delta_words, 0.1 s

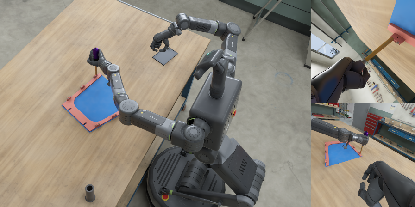R 188 1438 1414, -3 94 -35, -100 0 9, 0, tips 17 36 106, 19 58 108, 7 44 74, -10 40 66, -21 39 60. L -217 1479 1368, -97 9 22, -23 -15 -96, 0, tips 36 -63 103, 20 -35 71, 5 -34 71, -9 -30 67, -21 -29 65. Base. Camera 1631, 10 80 59, 99 -12 0

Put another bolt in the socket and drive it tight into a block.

R left 1 down 1 away 1 tipaway 0 open 1t500500500i500500500m500500500r500500500l500499500 L up 1 away 1 cw 1t499498499i501491486m500491487r499489486l501489482 B500500500
